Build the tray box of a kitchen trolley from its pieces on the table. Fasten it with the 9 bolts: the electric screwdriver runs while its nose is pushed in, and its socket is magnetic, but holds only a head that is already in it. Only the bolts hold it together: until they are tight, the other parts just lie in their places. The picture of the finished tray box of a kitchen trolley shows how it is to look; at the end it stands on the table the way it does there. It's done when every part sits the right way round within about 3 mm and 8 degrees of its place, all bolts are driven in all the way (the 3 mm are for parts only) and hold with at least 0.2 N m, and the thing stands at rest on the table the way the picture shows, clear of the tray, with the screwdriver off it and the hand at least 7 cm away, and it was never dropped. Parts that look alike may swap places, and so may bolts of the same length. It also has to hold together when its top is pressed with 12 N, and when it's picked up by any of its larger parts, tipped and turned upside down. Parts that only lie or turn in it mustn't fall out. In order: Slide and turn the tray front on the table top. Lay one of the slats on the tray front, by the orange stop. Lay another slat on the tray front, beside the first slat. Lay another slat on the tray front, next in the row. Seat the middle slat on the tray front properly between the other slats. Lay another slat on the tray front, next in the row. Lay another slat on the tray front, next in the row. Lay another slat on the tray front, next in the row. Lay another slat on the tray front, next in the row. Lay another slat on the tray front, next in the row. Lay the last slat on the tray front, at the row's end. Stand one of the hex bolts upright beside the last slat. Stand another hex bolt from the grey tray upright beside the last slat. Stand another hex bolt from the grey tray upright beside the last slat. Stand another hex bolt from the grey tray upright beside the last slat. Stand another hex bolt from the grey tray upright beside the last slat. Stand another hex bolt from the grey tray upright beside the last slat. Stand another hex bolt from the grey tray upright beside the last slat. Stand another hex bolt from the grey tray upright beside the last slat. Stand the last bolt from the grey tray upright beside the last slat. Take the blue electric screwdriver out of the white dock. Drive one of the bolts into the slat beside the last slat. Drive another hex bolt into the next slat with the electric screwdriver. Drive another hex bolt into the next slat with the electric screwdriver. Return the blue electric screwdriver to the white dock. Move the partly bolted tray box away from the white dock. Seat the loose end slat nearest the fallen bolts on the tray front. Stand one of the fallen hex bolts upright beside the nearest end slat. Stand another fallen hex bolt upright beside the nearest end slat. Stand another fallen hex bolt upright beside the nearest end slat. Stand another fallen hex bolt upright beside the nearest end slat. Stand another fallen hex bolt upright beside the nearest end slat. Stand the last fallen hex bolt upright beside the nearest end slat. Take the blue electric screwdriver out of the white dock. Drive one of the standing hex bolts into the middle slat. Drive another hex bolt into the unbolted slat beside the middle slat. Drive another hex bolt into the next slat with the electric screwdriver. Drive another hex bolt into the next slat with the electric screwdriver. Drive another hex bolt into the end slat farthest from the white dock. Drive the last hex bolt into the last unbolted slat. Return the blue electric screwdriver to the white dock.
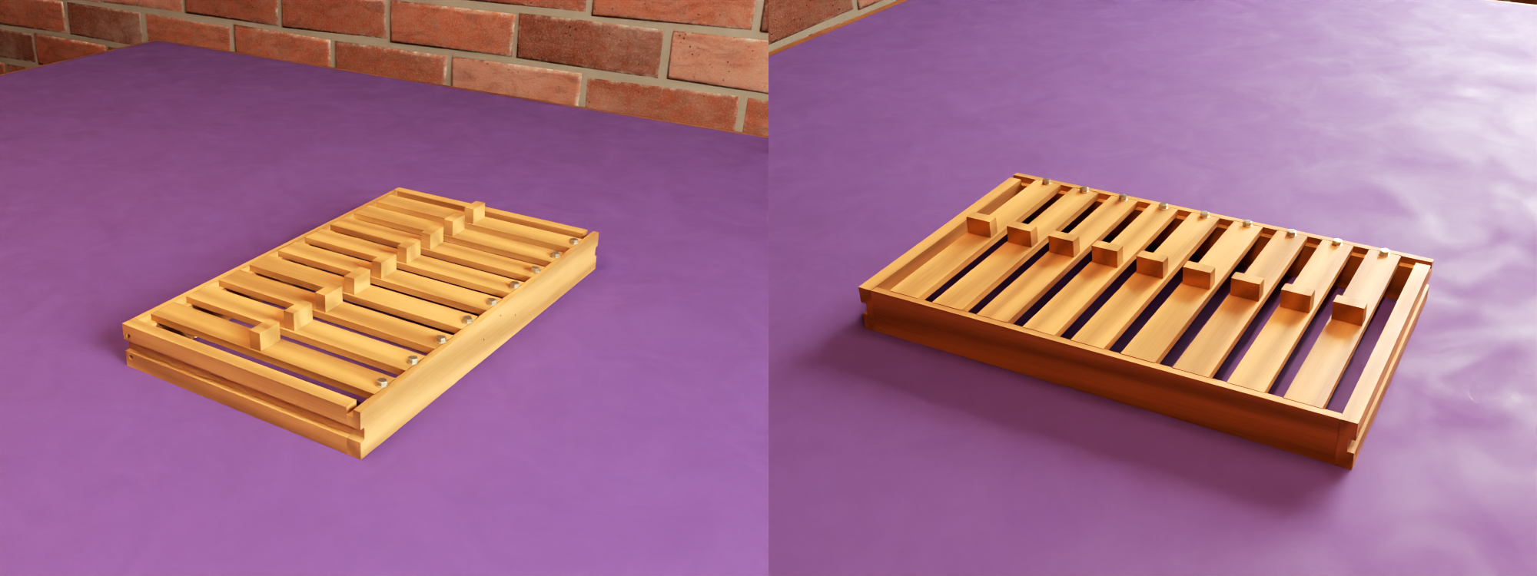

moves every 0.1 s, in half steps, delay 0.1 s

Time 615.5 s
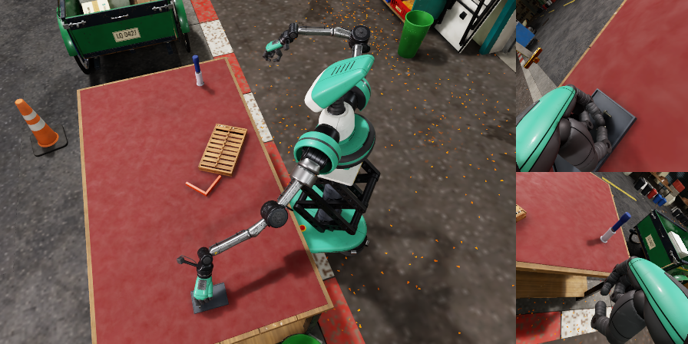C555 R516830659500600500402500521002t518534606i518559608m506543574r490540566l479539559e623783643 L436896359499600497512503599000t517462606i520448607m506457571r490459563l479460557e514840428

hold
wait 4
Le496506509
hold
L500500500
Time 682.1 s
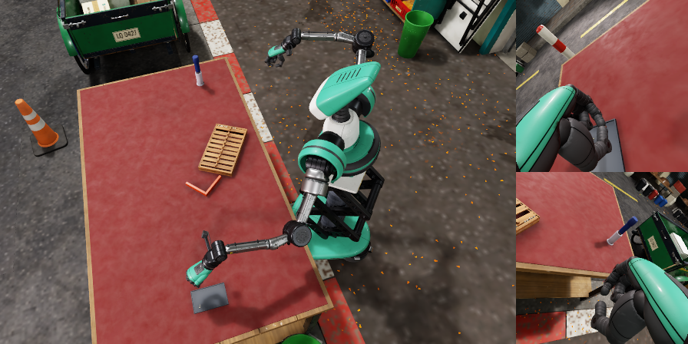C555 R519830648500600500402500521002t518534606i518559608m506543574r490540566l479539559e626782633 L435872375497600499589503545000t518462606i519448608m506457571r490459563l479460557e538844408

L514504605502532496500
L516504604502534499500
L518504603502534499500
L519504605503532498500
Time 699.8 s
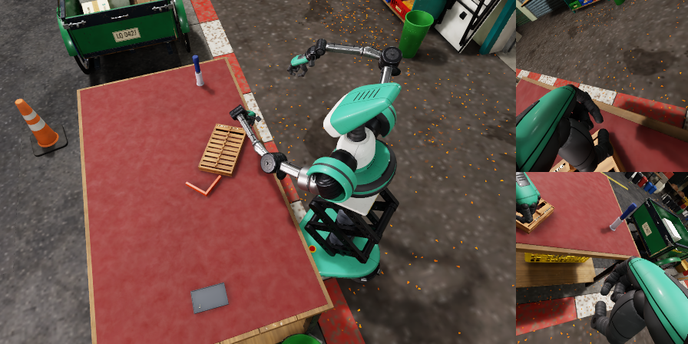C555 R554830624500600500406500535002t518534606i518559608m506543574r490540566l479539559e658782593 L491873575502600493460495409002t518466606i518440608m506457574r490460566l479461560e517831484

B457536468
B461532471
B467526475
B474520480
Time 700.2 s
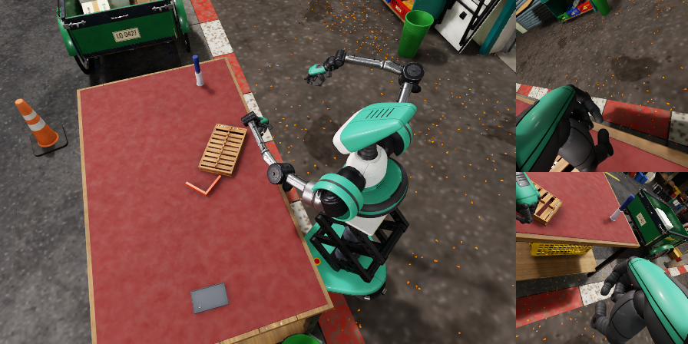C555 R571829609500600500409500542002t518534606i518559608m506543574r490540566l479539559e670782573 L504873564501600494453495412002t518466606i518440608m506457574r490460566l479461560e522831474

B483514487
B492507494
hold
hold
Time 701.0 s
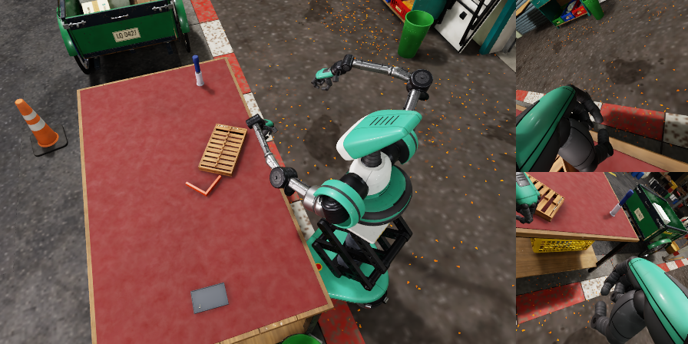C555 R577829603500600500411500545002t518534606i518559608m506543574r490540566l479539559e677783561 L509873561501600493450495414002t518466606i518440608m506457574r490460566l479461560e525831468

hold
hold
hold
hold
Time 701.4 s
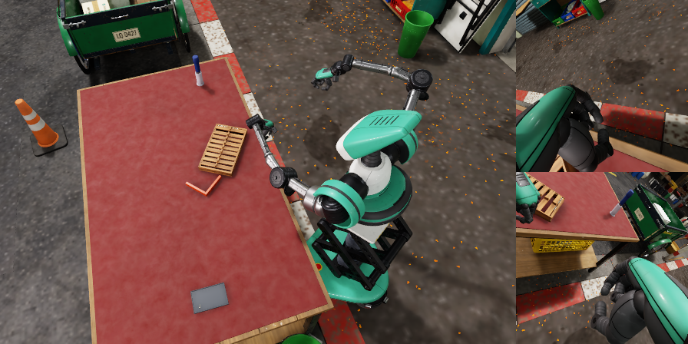C555 R577830603500600500411500545002t518534606i518559608m506543574r490540566l479539559e677782561 L509874561501600493450495414002t518466606i518440608m506457574r490460566l479461560e525831468

L499498498
L497500490500498500500
L491500477500494500500
L484502456500488500500
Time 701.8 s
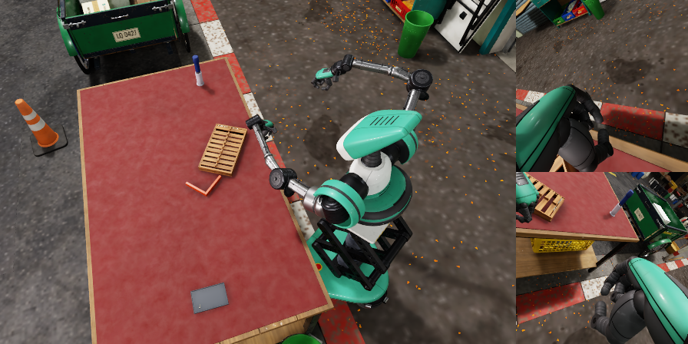C555 R577830603500600500411500545002t518534606i518559608m506543574r490540566l479539559e677782561 L509874559501600493451495413002t518466606i518440608m506457574r490460566l479461560e525832467

L479504436502482499500
L474504418502478499500
L470504409500476500500
L468504405500474500500
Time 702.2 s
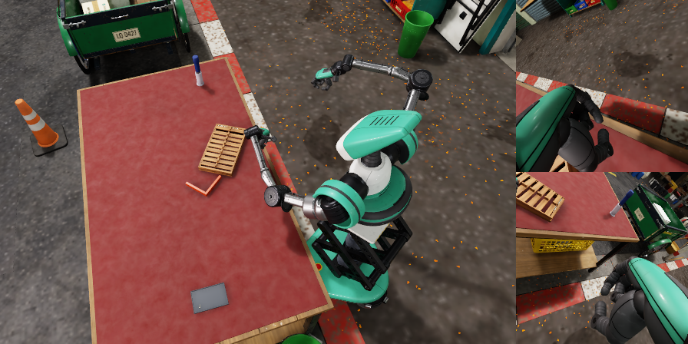C555 R577830603500600500411500545002t518534606i518559608m506543574r490540566l479539559e677783561 L504874545501600495464496407002t518466606i518440608m506457574r490460566l479461560e519843452

L466504404499474498500
L465504403499474498500
L465504403500474500500
L466504402502474499500
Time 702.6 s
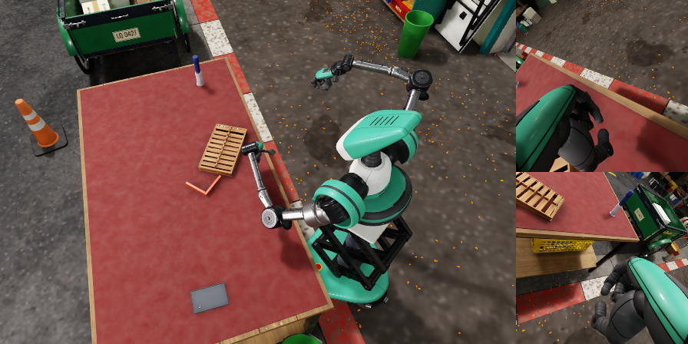C555 R577830603500600500411500545002t518534606i518559608m506543574r490540566l479539559e677783561 L497875524502600496483496402002t518466606i518440608m506457574r490460566l479461560e515852431

L466504402501472497500
L465504403499472498500
L463502404500474500500
L465502403500474500500
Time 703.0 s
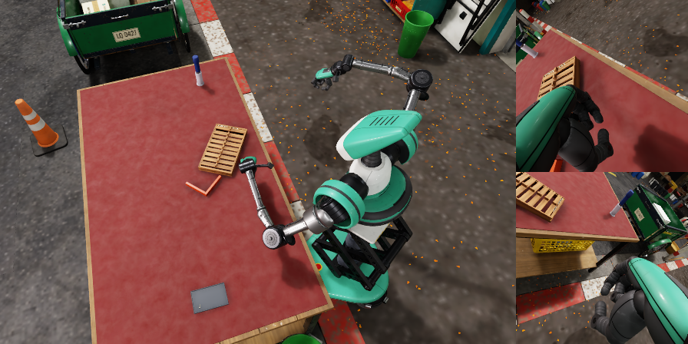C555 R577830603500600500411500545002t518534606i518559608m506543574r490540566l479539559e677783561 L489876503503600498503498400002t518466606i518440608m506457574r490460566l479461560e516854410

L466502402500474500500
L469504402500474500500
L469504402500474500500
L468504405500474500500
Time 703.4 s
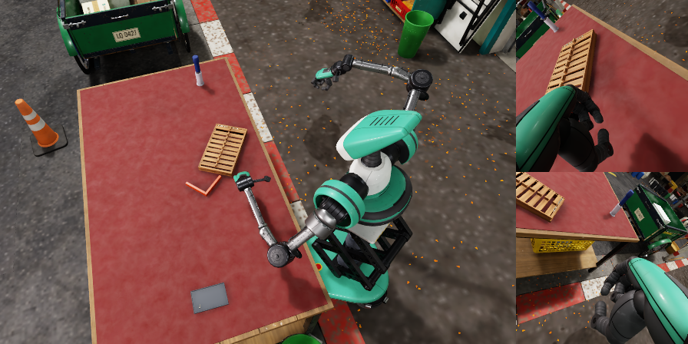C555 R577830603500600500411500545002t518534606i518559608m506543574r490540566l479539559e677783561 L482877482503600500523499403002t518466606i518440608m506457574r490460566l479461560e521851389

L467504406498474501500
L467504406498474501500
L468502405500474500500
L470504404500474500500e552510463
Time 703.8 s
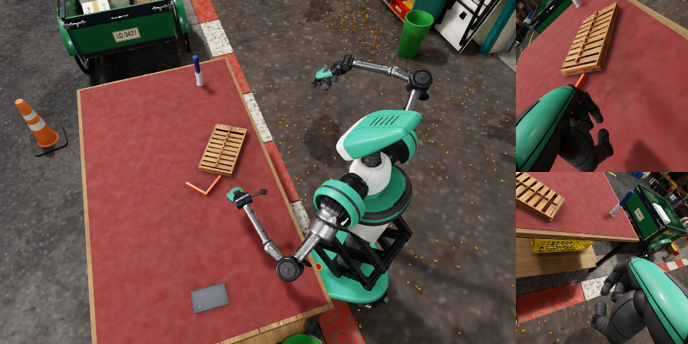C555 R577830603500600500411500545002t518534606i518559608m506543574r490540566l479539559e677783561 L475877461502600501542500409002t518466606i518440608m506457574r490460566l479461560e529847373

L467504403498474501500
L466506402498474501500
L468506401498472501500
L468506401500472500500
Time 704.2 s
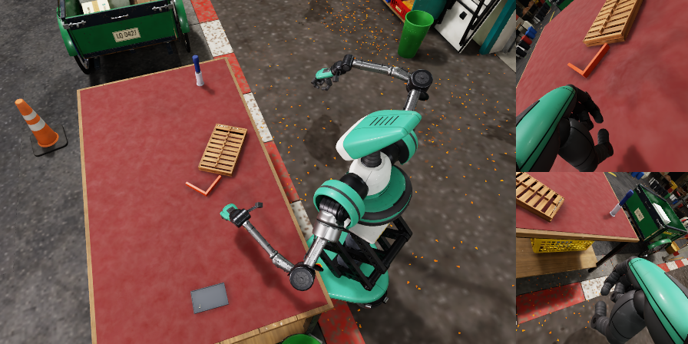C555 R577830603500600500411500545002t518534606i518559608m506543574r490540566l479539559e677783561 L468878440502600502559500419002t518466606i518440608m506457574r490460566l479461560e540849366

L466504402500474500500
L466506404498474501500
L467508406498472501500
L468506405498474501500
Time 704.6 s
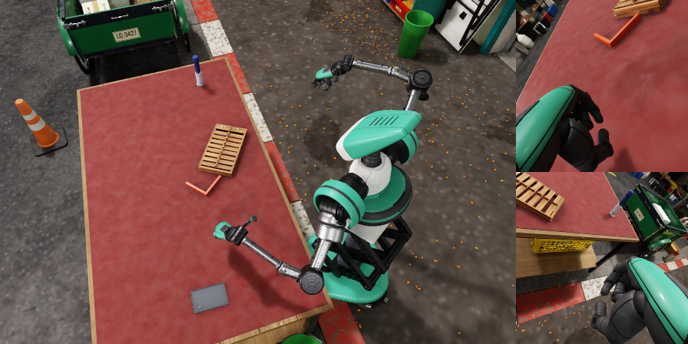C555 R577830603500600500411500545002t518534606i518559608m506543574r490540566l479539559e677783561 L461879419500600502574501433002t518466606i518440608m506457574r490460566l479461560e549851363

L467504403500474500500
L466504402500472500500
L466504402498472501500
L467504403498474501500
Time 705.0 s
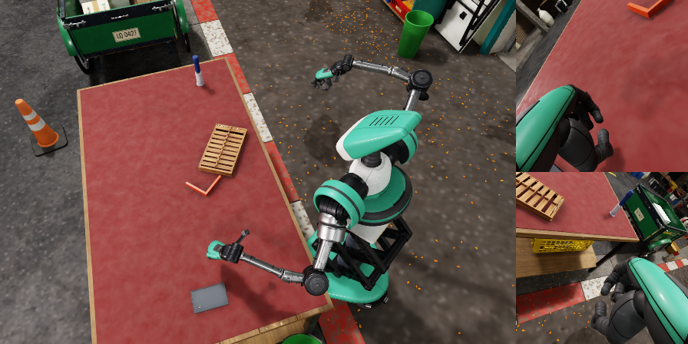C555 R577830603500600500411500545002t518534606i518559608m506543574r490540566l479539559e677783561 L454880398500600503586502449002t518466606i518440608m506457574r490460566l479461560e552852363

L467504403498474501500
L467502403499474503500
L467502403499474503500
L467504403498474501500
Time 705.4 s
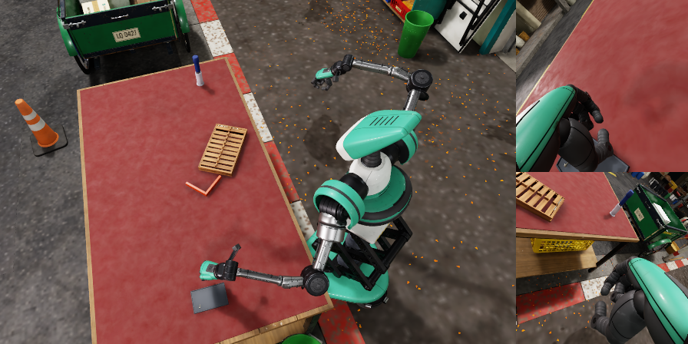C555 R577830603500600500411500545002t518534606i518559608m506543574r490540566l479539559e677783561 L447881377498600503594502467002t518466606i518440608m506457574r490460566l479461560e552852362

L468504405498472501500
L467504406497472502500e478480494
L466504409498474504500
L469502419499476503500
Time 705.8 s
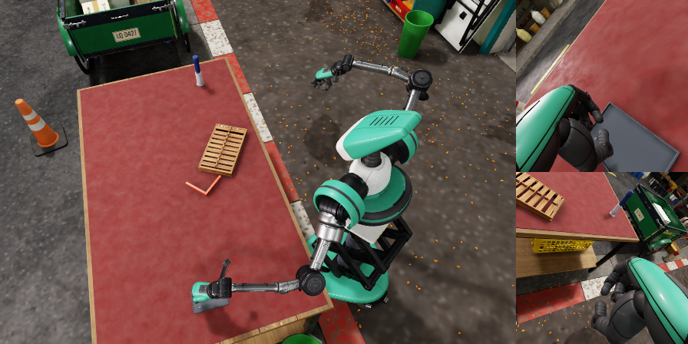C555 R577829603500600500411500545002t518534606i518559608m506543574r490540566l479539559e677783561 L440882356498600501599502486002t518466606i518440608m506457574r490460566l479461560e547848362

L476502431498480501500
L483500450498486501500
L488498472498492501500
L495498487498496501500
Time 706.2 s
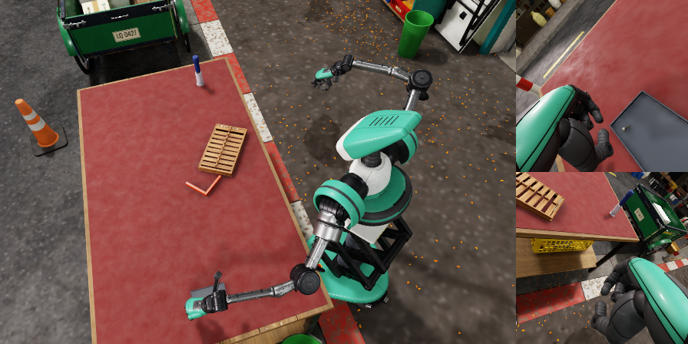C555 R577830603500600500411500545002t518534606i518559608m506543574r490540566l479539559e677783561 L435883343497600501600503499002t518466606i518440608m506457574r490460566l479461560e542844362

L498498497498498501500
L500500500
hold
hold
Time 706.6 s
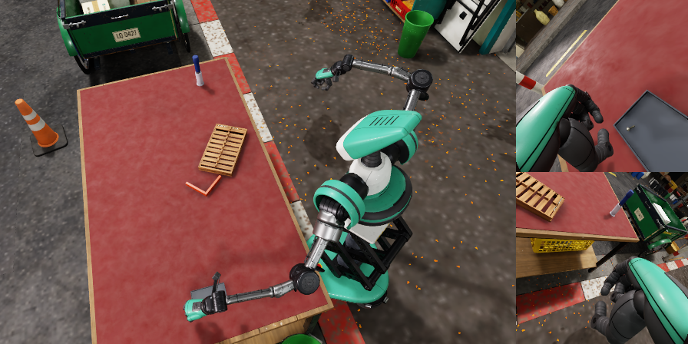C555 R577830603500600500411500545002t518534606i518559608m506543574r490540566l479539559e677783561 L435882342497600501600503500002t518466606i518440608m506457574r490460566l479461560e541844362

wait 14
L499502503
L500512507
L500526516
L501540525
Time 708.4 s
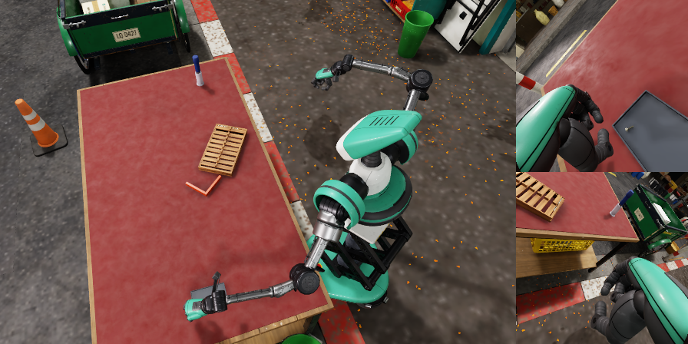C555 R577830603500600500411500545002t518534606i518559608m506543574r490540566l479539559e677783561 L435884342497600500600503500002t518466606i518440608m506457574r490460566l479461560e541844362

L501546530500502500500
L501538522
L502528511
L502518503
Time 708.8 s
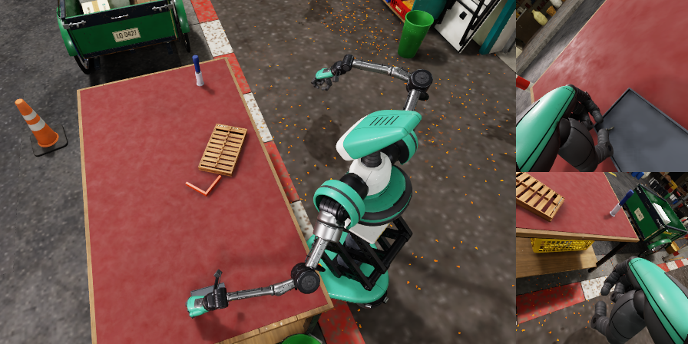C555 R577830603500600500411500545002t518534606i518559608m506543574r490540566l479539559e677783561 L435892348497600500600503499002t518466606i518440608m506457574r490460566l479461560e543848364

L500508500
hold
L500502500
L500500500
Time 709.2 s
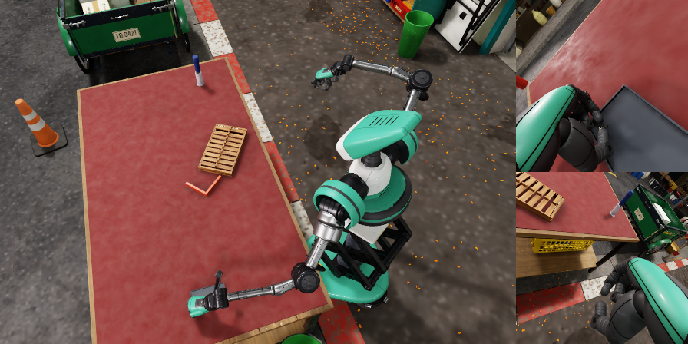C555 R577830603500600500411500545002t518534606i518559608m506543574r490540566l479539559e677783561 L435895348497600500600503499002t518466606i518440608m506457574r490460566l479461560e543849364

hold
hold
L500500500
L500502500
hold
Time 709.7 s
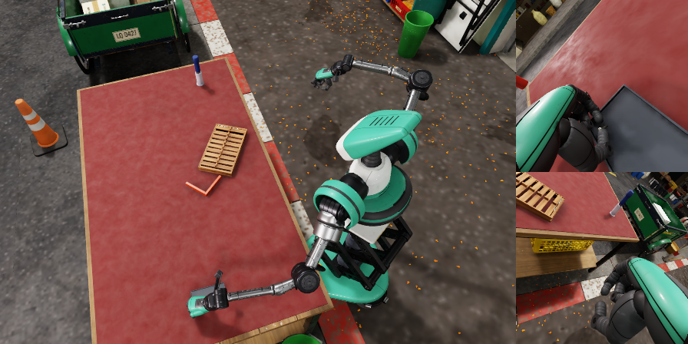C555 R577830603500600500411500545002t518534606i518559608m506543574r490540566l479539559e677783561 L435895348497600500600503499002t518466606i518440608m506457574r490460566l479461560e543849364

L500502500
L502504499
hold
L500502500
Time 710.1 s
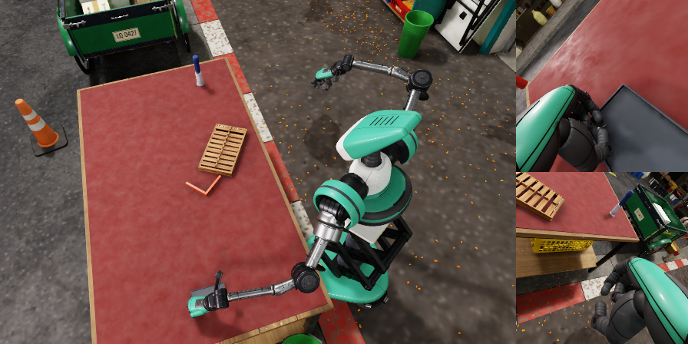C555 R577830603500600500411500545002t518534606i518559608m506543574r490540566l479539559e677783561 L435896348497600500600503499002t518466606i518440608m506457574r490460566l479461560e543849365

L500500500
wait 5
Lt500497500i500503500
Lt500495500i501505500
Lt500496500
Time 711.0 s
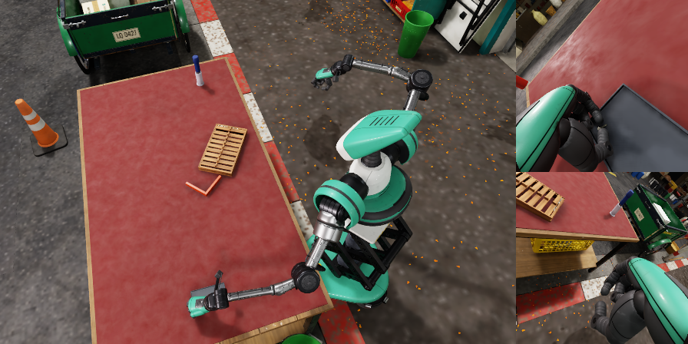C555 R577830603500600500411500545002t518534606i518559608m506543574r490540566l479539559e677783561 L435896348497600500600503499000t518464606i518441608m506457574r490460566l479461560e543849365

Li501505500
Lt500499500i500505500
Lt500498500
Lt500496500i500501500
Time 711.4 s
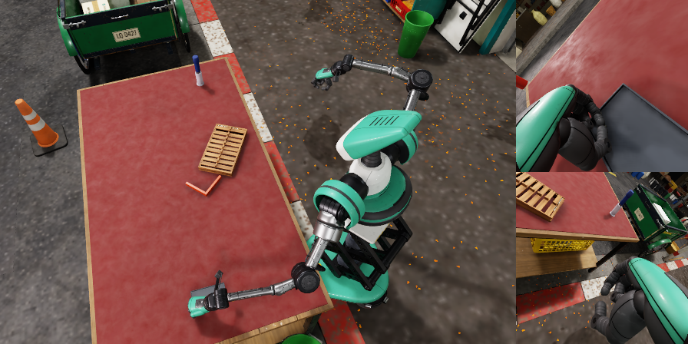C555 R577830603500600500411500545002t518534606i518559608m506543574r490540566l479539559e677783561 L435896348497600500600503499000t518461607i519447608m507457574r490460566l479461560e543849365

L500502500t500500499i500501499m500500499r500500499l500500499
hold
Lm500500498r500500498l500500498
hold
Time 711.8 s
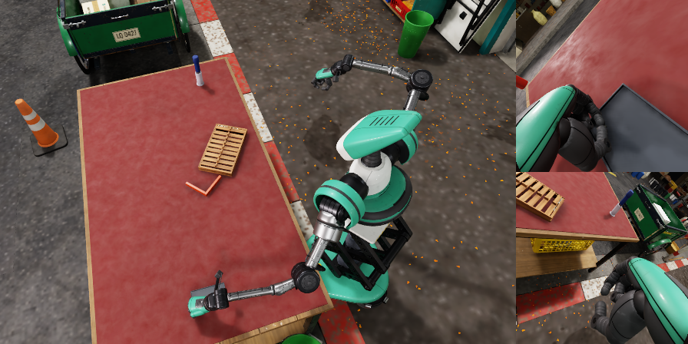C555 R577830603500600500411500545002t518534606i518559608m506543574r490540566l479539559e677783561 L435896348497600500600503499000t518461606i519448608m507457573r490460565l479461559e543849365

hold
L502502499m500500499
hold
L500502500r500500499
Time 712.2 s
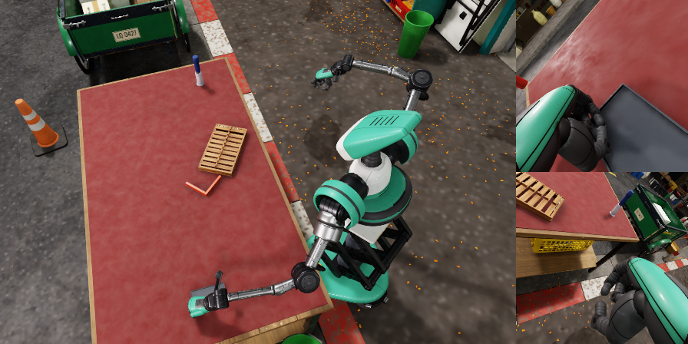C555 R577830603500600500411500545002t518534606i518559608m506543574r490540566l479539559e677783561 L435896348497600500600503499000t518461606i519448607m507457571r490460564l478461558e543849365

hold
hold
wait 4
Le496516516
hold
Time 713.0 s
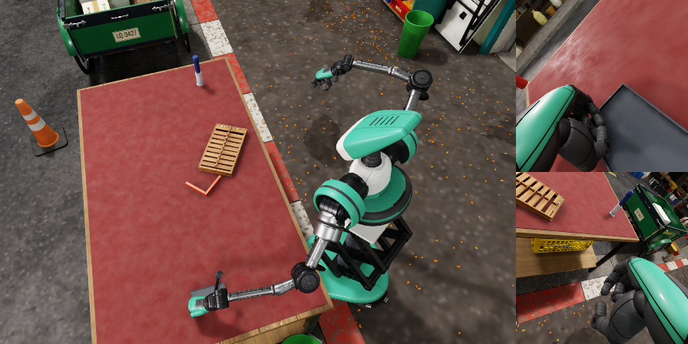C555 R577830603500600500411500545002t518534606i518559608m506543574r490540566l479539559e677783561 L435896348497600500600503500000t518461606i519448607m507457571r490460563l478461557e543849365

L500500500
L500498500
L499496498
L499492498
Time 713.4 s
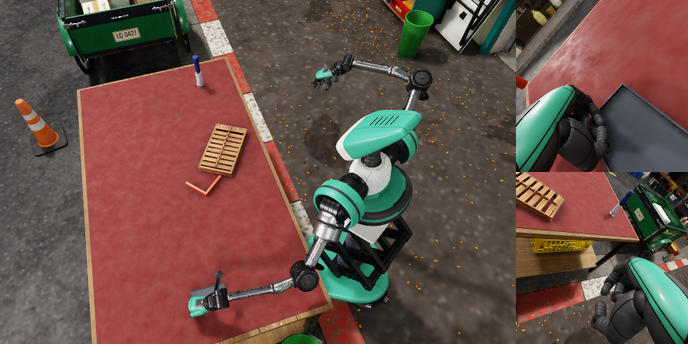C555 R577830603500600500411500545002t518534606i518559608m506543574r490540566l479539559e677783561 L435896348497600501600503499000t518461606i519448607m507457571r490460563l478461557e542851367

L500486500
L501480502
L500472500
L500460500
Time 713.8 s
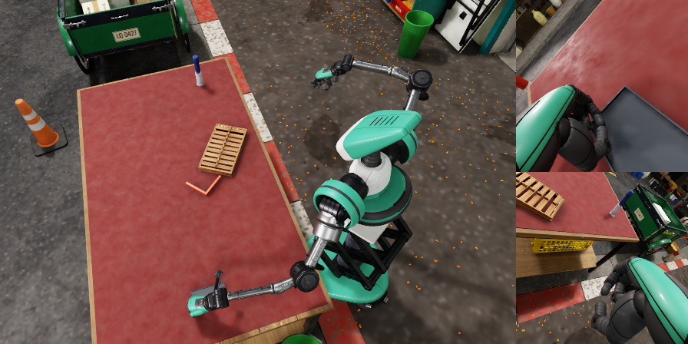C555 R577830603500600500411500545002t518534606i518559608m506543574r490540566l479539559e677783561 L435893348497600500600503500000t518461606i519448607m507457571r490460563l478461557e542851366

L502444499
L500432500
L500430500
L500438500
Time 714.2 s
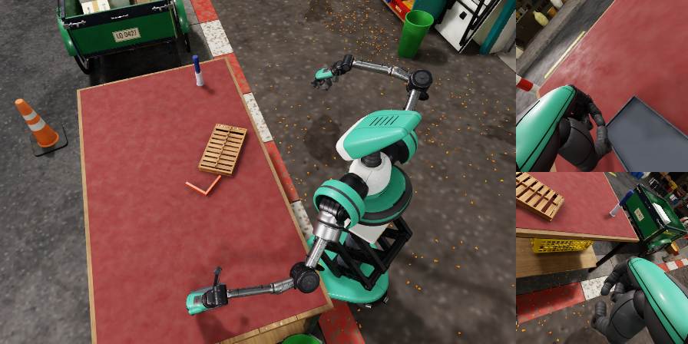C555 R577829603500600500411500545002t518534606i518559608m506543574r490540566l479539559e677783561 L435882348496600500600504500000t518461606i519448607m507457571r490460563l478461557e542848364

L500456500
L500474500
hold
hold
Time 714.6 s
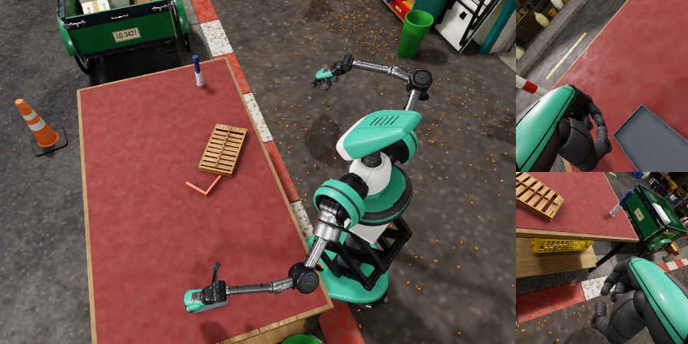C555 R577830603500600500411500545002t518534606i518559608m506543574r490540566l479539559e677783561 L435872348497600500600503500000t518461606i519448607m507457571r490460563l478461557e541845363

hold
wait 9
B501500500
B505497500
B512493500
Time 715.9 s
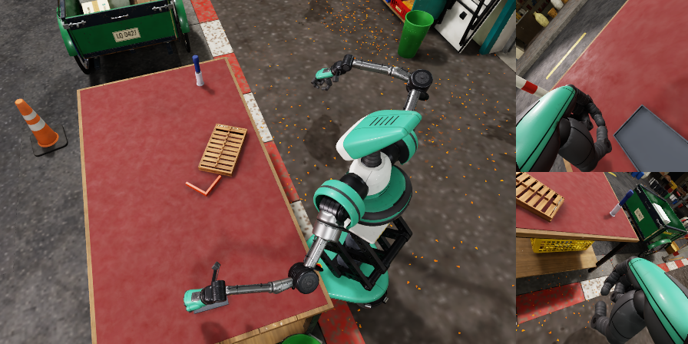C555 R577829603500600500411500545002t518534606i518559608m506543574r490540566l479539559e677783561 L435872348497600501600503499000t518461606i519448607m507457571r490460563l478461557e540845363

B520488500
B527484500
B533480500
B537478500
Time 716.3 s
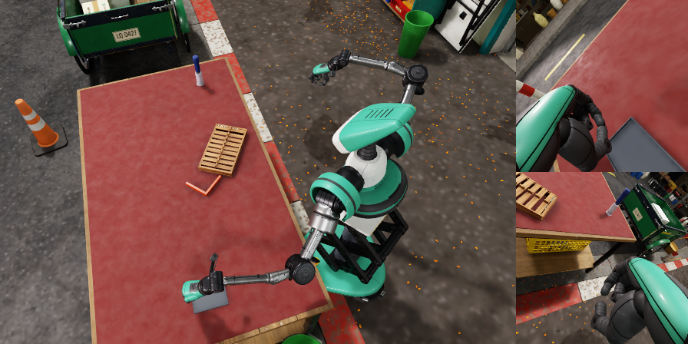C555 R574829614500600500411500545002t518534606i518559608m506543574r490540566l479539559e674783570 L432872359497600501600503499000t518461606i519448607m507457571r490460563l478461557e538845372

B539477500
B540477500
B539477500
B535479500
